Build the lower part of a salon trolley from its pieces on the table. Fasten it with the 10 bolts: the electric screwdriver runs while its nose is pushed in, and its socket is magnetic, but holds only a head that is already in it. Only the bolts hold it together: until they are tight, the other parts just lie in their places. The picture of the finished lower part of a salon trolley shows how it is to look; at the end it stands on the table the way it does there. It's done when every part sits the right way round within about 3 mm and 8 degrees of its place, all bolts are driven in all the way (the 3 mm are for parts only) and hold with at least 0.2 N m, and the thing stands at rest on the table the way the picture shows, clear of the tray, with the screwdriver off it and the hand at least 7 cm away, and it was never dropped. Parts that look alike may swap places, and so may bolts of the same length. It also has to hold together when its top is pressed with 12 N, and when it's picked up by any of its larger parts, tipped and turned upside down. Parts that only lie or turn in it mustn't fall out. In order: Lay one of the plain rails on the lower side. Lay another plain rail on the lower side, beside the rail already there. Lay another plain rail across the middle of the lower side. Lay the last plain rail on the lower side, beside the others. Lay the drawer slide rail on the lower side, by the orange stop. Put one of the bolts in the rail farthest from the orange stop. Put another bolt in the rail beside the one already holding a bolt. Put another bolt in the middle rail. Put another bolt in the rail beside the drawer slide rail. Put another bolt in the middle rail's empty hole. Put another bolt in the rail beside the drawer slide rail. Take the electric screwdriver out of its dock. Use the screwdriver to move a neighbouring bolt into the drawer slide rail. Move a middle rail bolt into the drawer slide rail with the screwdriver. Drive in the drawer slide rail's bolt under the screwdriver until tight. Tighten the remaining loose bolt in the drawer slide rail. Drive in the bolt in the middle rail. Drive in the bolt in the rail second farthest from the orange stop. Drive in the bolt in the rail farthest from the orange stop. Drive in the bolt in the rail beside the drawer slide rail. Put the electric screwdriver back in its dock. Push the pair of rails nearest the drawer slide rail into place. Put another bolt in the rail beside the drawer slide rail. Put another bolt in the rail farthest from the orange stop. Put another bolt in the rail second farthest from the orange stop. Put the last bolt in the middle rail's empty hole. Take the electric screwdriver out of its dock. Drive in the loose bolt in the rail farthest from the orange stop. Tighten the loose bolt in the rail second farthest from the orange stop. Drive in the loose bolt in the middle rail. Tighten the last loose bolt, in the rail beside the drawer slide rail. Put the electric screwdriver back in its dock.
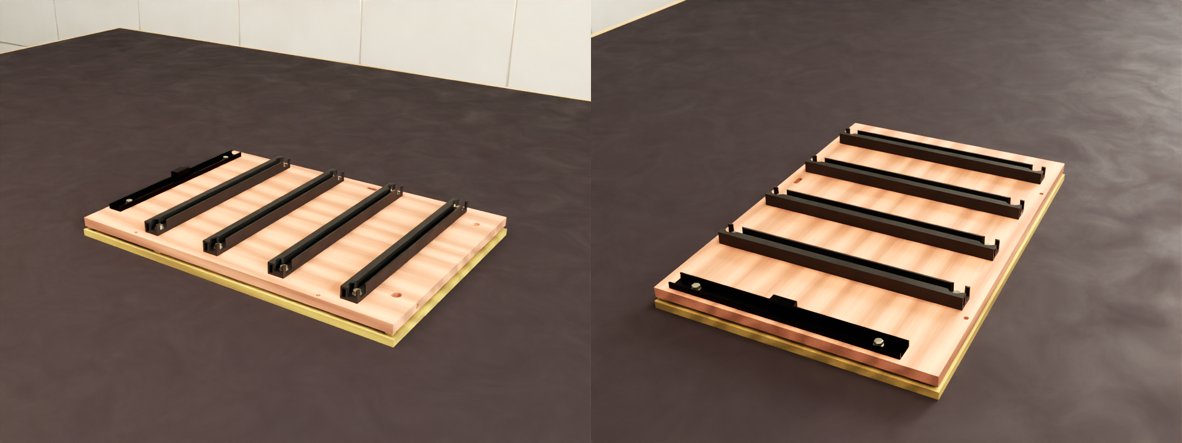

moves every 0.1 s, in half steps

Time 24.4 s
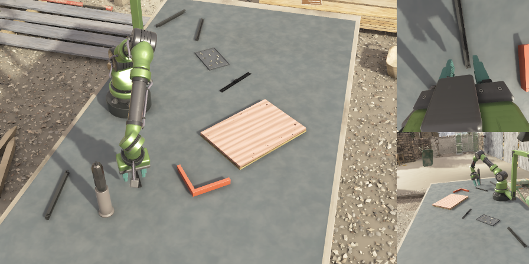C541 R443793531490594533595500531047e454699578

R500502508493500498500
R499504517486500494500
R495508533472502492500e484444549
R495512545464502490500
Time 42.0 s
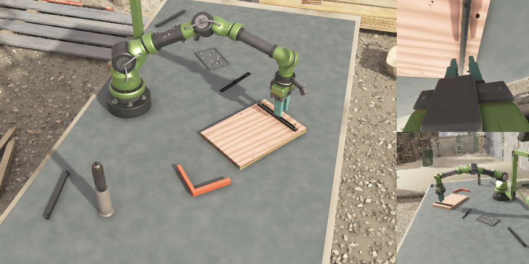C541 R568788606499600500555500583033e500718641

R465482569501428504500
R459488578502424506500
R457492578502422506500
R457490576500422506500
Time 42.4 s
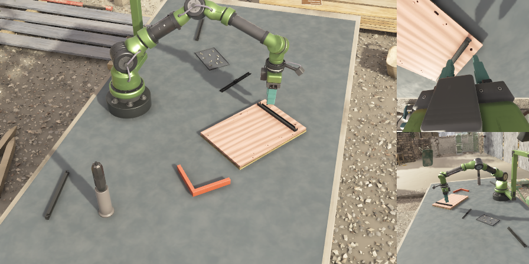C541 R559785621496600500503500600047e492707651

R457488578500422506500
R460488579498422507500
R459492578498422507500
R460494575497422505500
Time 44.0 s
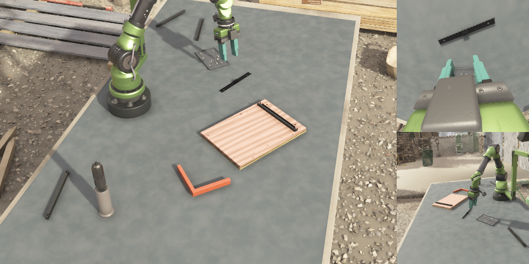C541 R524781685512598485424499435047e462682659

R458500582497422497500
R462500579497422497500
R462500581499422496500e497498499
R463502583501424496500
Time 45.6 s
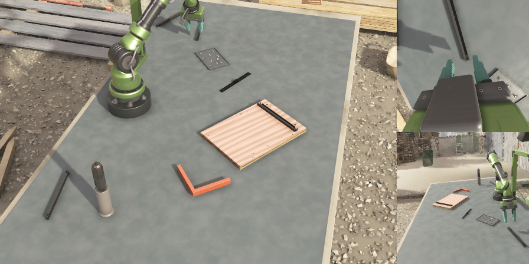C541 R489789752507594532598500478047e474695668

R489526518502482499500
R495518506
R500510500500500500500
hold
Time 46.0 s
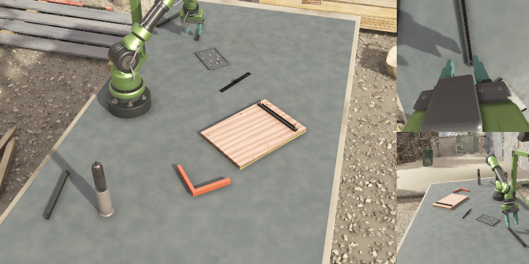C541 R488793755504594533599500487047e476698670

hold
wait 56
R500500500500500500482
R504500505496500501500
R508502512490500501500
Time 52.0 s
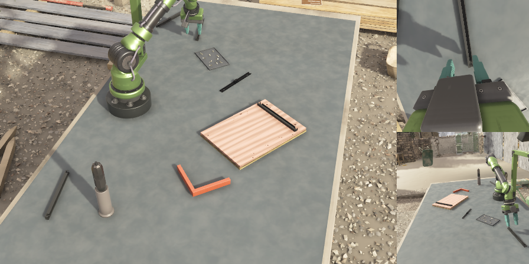C541 R489793755504595531599500486038e476699671

R514506525482500501500
R519508534474500504500
R522510537470502505500e497576570
R520510538468502504500e492592576
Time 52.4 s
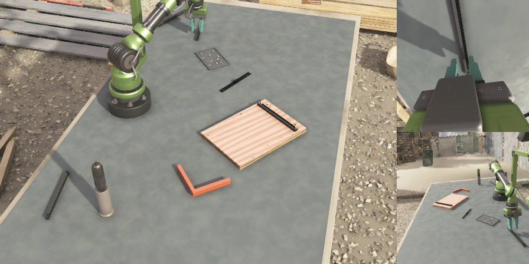C541 R492795763501599512599500486029e476710682

R516512533473500502500e493600565
R510516524480500502500e502602546
R510520512488502502500e507578523
R508522504
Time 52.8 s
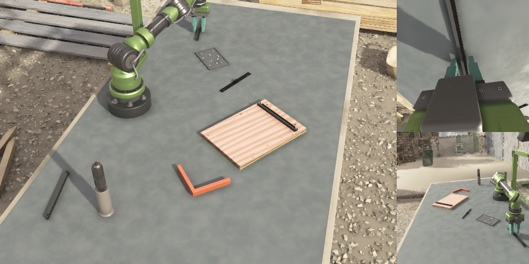C541 R494799767500600499599500486029e475730693

R505516503500502500500
R501510502
R500504500
hold
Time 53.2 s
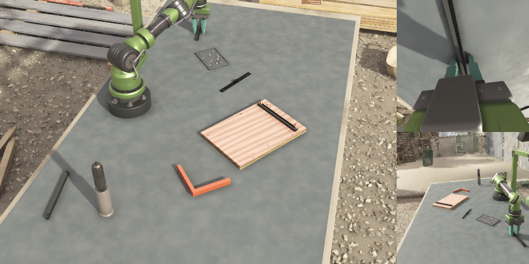C541 R494801767500600499599500485029e475732693

hold
R500500500500500500472
hold
R500500500
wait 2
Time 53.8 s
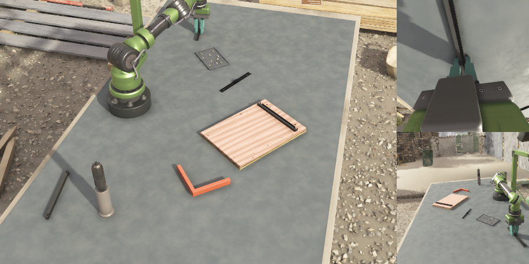C541 R494801767500600499599500485014e475732693

hold
hold
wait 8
R500492500
R500480500
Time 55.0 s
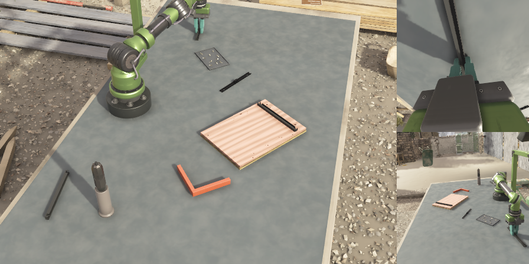C541 R494800767500600499599500485014e475732693

R501464497
R504450492500498500500e505476488
R510450472500496500500
R517458447500494500500
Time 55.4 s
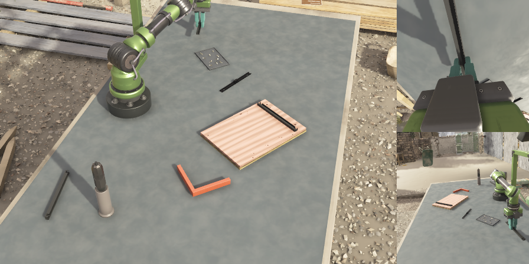C541 R496790763500600500599500487014e477726690

R524468423500490500500
R532476406498488501500
R535482397498486501500e545454402
R535484395499486503500
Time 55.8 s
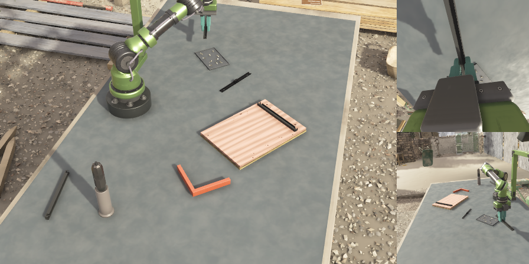C541 R503785743500600500600500496014e487714671

R533484396499486503500
R533482396498486501500
R535482395500488500500
R537484396500488500500e505472408
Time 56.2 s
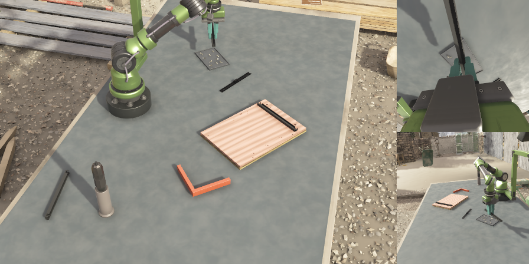C541 R509782724500600500600500505014e491705651

R538488398498486501500
R536492399498486501500
R536496399498486501500
R533500398500486500500e490488421
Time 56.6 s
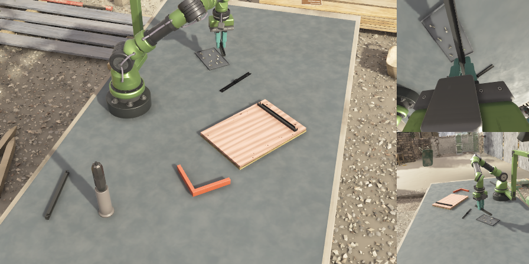C541 R518780700500600499599500516014e490700633

R535500397500486500500
R537498395500488500500
R535498397498488501500
R536500399498486501500e481500437
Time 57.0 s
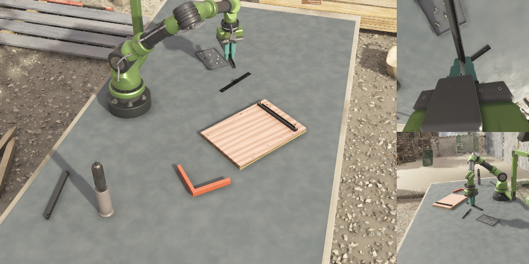C541 R526780678500600500597501526014e486698617

R536502399498486501500
R536502399500486500500
R535500397500486500500
R535498397500488500500
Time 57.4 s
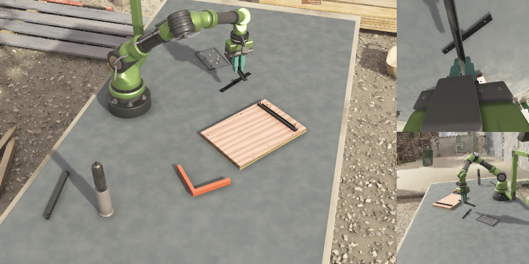C541 R533780656499600500593501536014e482699605

R535500397498488501500e481510453
R537502396498486501500
R537508396500486500500
R537512396499486498500
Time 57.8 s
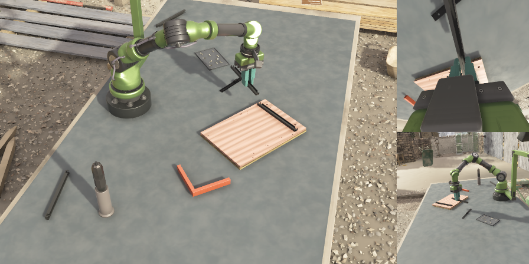C541 R541781634499600500589501545014e479701596

R536514399499486498500
R536512399500486500500
R536512399500488500500e502530474
R538512398498488501500
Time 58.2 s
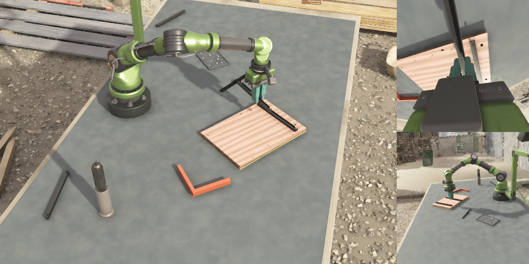C541 R549784613499600501585501553014e478706590

R536514401498486501500
R534514406499486498500
R526522423499490498500
R518532444499494498500
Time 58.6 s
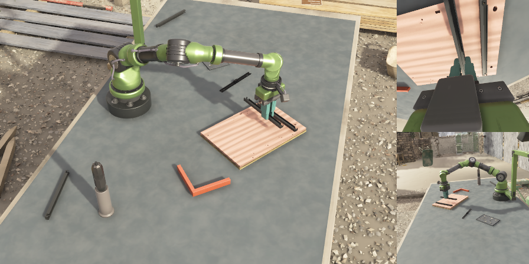C541 R556788595499600500580501560014e480713587

R510538470500496500500
R505536488e505526490
R501526497
R500516500
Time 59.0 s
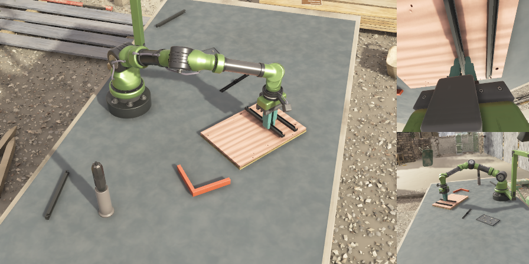C541 R557794592499600500579501561014e482718585

R500508500
hold
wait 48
R498502501
R498504501
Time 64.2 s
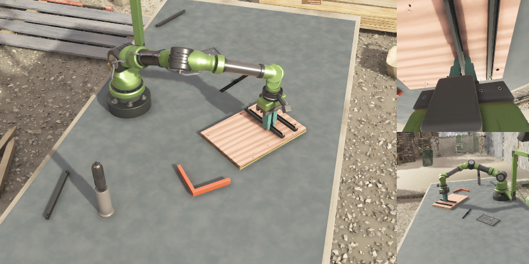C541 R557795592499600500579501561014e482719585

R500504500
R502504499
R501504502
hold
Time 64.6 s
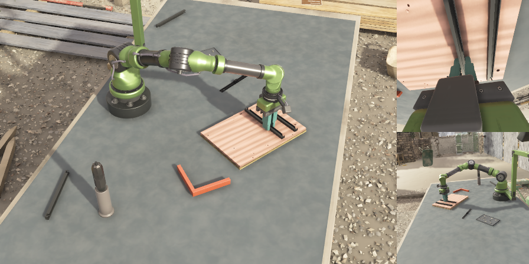C541 R557796592499600500579501561014e482719585

R498502501500500500500
R496502501
R497502499
R499502496
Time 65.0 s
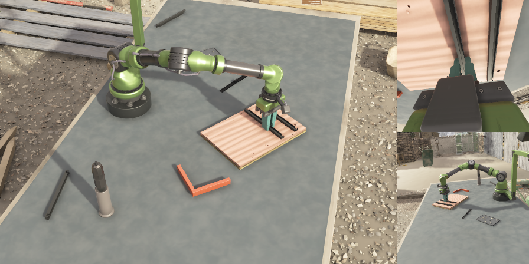C541 R556796592499600500579501561014e482719585

R501502496
R501502497
R502502499
hold
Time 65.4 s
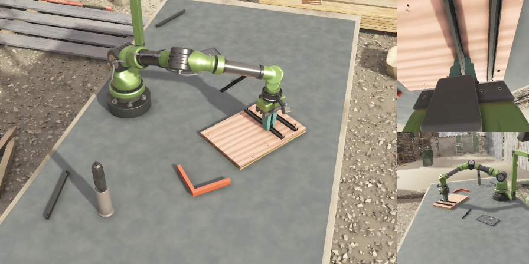C541 R557796592499600500579501561014e482719585

hold
R500502500
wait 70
R500502500500500500515
hold
hold
hold
hold
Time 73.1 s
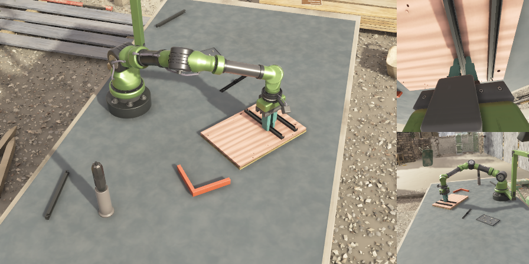C541 R557796592499600500579501561024e482719585

hold
hold
R500492500
R499480498
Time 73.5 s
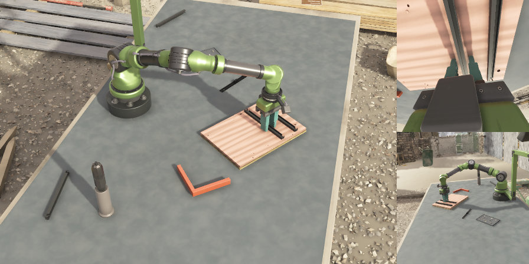C541 R557795592499600500579501561029e482719585

R492464496500504500500
R482456495500508500517
R457460490500520500500
R430470484500532500500e437456471
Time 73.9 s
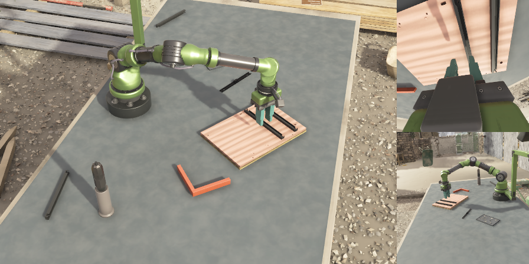C541 R550787590500600500585501552037e477712584

R410478480500542500500
R401480478501546502500
R398482475503548501500
R397484473503548501500
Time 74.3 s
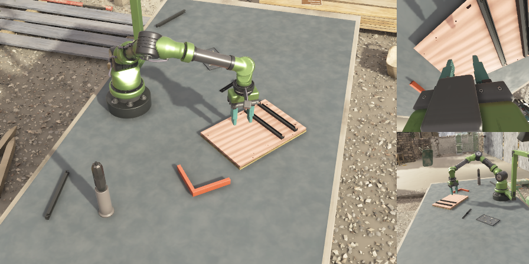C541 R529783585500600500598500521046e459701578

R396486474501550502500e414436520
R394486476501550502500e423422549
R394486476501548502500e439414580
R397484473501548502500
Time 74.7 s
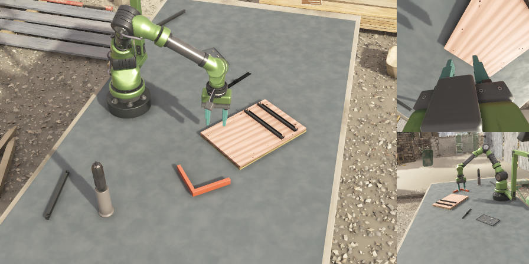C541 R507780580499600500599501485046e442686587

R397482471500550500500
R395484472500552500500
R397490473502556499500
R404496473504560499500
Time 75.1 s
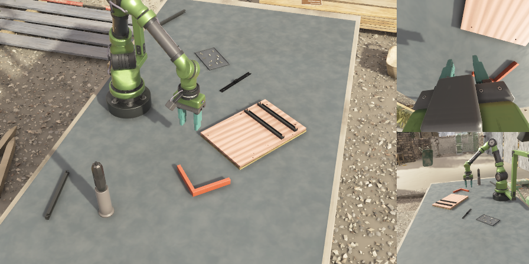C541 R485778573501600501585500447046e436674609

R409498470504568499500e494486548
R414498466504574499500e500490534
R417498463505576496500
R417500463505578494500e495496512
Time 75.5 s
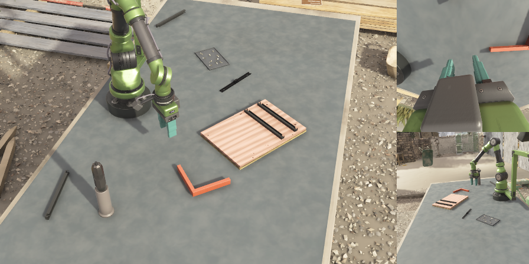C541 R468777566505600503545501411046e434671616

R417502461503580495500
R419502460500578494500
R414500460500578494500e493500498
R415498461500578494500
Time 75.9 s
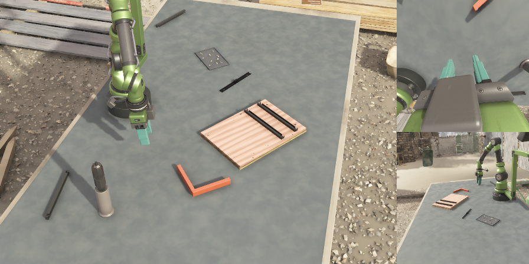C541 R450777558511599500489501401046e433671617

R415500461498578494500
R408504461496576495500
R405512462496574493500e502506479
R401518464493572492500
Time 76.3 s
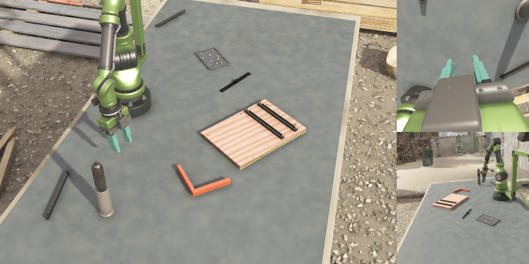C541 R431779549514599490437501422046e432672614

R401518464491570492500e508510464
R396518463489570493500e510514457
R398520462488570495500e514520450
R395522463488570495500e511524442
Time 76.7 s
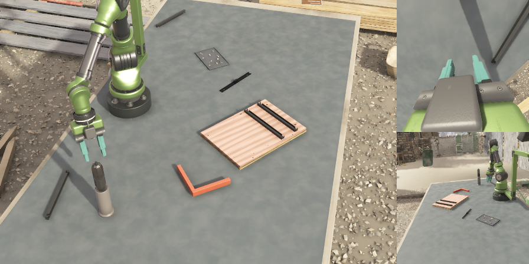C541 R410783541510597477407501464046e434675605

R395524465489568497500e515532435
R400526468487564500500e520540429
R420530472490552501500e519542433
R444532480492538502500e513540441
